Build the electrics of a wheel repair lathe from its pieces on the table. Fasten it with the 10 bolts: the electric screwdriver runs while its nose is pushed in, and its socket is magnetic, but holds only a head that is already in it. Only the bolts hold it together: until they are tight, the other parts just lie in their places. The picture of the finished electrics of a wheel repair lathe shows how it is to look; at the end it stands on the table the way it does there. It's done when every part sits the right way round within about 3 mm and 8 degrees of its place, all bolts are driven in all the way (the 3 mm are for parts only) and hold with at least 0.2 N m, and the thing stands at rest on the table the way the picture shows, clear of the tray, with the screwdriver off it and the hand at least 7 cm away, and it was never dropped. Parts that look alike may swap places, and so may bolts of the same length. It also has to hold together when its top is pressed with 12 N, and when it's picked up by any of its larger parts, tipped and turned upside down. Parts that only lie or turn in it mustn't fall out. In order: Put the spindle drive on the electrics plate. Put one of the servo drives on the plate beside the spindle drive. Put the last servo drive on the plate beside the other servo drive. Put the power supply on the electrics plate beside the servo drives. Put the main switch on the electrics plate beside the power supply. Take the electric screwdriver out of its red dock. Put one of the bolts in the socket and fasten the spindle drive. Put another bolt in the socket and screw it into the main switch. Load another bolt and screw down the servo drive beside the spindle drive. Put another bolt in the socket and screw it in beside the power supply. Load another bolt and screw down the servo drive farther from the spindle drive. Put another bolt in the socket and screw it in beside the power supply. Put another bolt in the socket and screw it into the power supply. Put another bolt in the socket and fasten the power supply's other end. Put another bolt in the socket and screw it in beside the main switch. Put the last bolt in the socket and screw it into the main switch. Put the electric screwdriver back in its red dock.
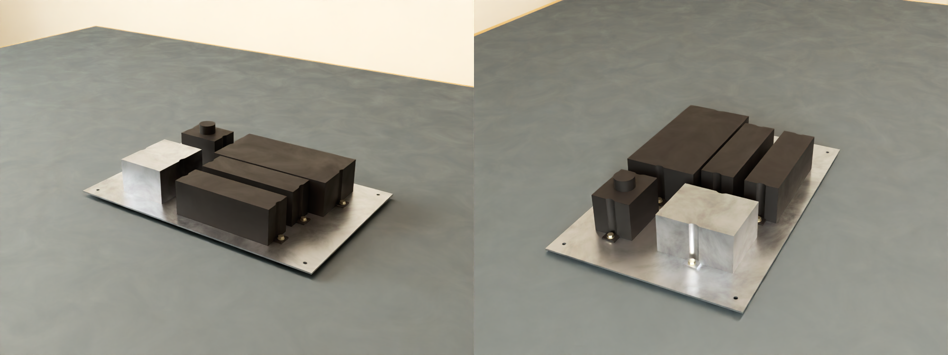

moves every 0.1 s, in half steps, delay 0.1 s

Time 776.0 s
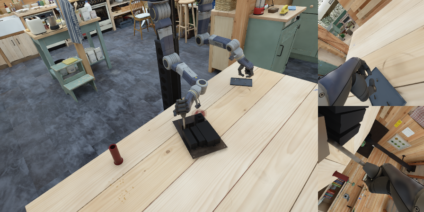C538 R498656435403508479521492402000t536563603i520535571m505534570r491531565l478531562e505638539 L631685542500600500417500556003t518466606i519440608m506456574r490460566l479461560e572640626

R500504500t498504498r500511490
R498504503m501508487
R498504506t498505498
R497504508t498504498
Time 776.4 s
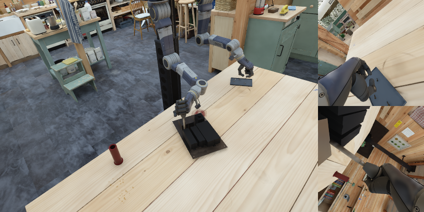C538 R498656435403508478521492403000t535563603i520535571m506534570r491531565l478531562e505638539 L631685543500600500417500556003t518466606i519440608m506456574r490460566l479461560e572640626

R497502508t499502499l501509489
R496502509
R498502511r499511489
R498500511
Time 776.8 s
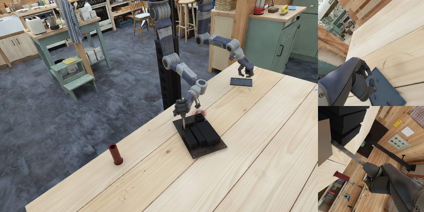C538 R498657437403508479521491403000t536563603i520535571m506534570r491531565l478531561e504638540 L631685542500600500417500556003t518466606i519440608m506456574r490460566l479461560e572641626

R496494509m500508487
R498496506
R500498500
R501500496m499508487
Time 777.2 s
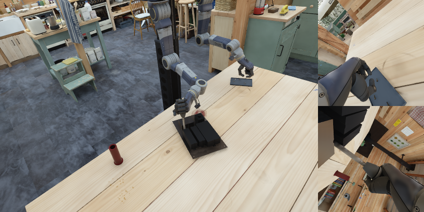C538 R498657437403508479520490403000t536563603i520535571m506534570r491531564l478531561e504639541 L631685542500600500417500556003t518466606i519440608m506456574r490460566l479461560e571640626

R501500496r498511490
R499498497
hold
hold
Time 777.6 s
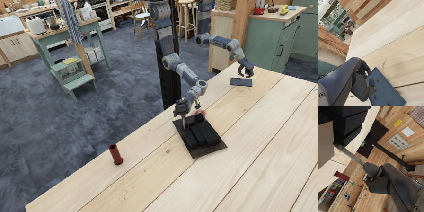C538 R498657436403507479520491403000t536563603i520535571m505534570r491531565l478531561e505638539 L631685542500600500417500556003t518466606i519440608m506456574r490460566l479461560e571640626

hold
hold
hold
Rr499511490
hold
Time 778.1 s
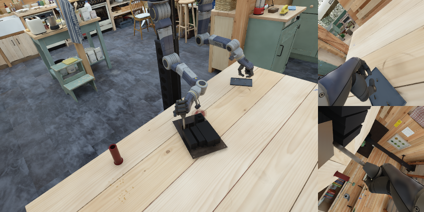C538 R498657436403508479521491403000t536563603i520535571m505534570r491531565l478531561e505638539 L631685542500600500417500556003t518466606i519440608m506456574r490460566l479461560e571640626

hold
hold
hold
Rm500509487l502510490
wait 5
Rr500511489
hold
hold
hold
Rl501510490
hold
hold
Rr499511489
hold
hold
R502500501
R503502499503500499500
R504504498504500501500r498511489l501509489
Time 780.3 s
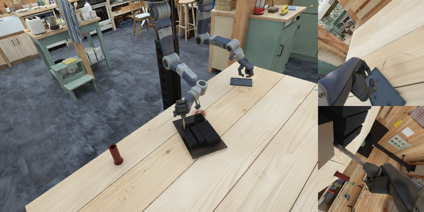C538 R498657436403507479521492402000t536563603i520535571m505534570r491531565l478531562e505638539 L631685542500600500417500556003t518466606i519440608m506456574r490460566l479461560e572640626

R504506498504500501500
R501508498504500501500
R502510497504500501500i502508484
R501514496504500501500m501508487r499511490
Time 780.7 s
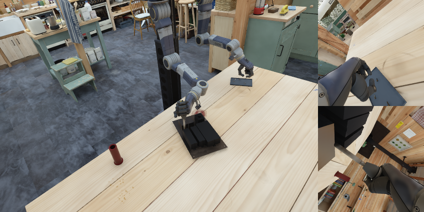C538 R499658435402507479520495402000t536563603i520535571m505534570r491531564l478531561e506638537 L631685542500600500417500556003t518466606i519440608m506456574r490460566l479461560e572640626

R501514496506500502500
hold
R500512500
Rl501510490
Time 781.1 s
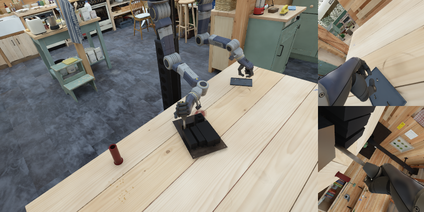C538 R499658434402508480520497402000t536563603i520535571m506534570r491531564l478531561e506637536 L631685543500600500417500556003t518466606i519440608m506456574r490460566l479461560e572640626

hold
hold
R501512503m500509487
hold
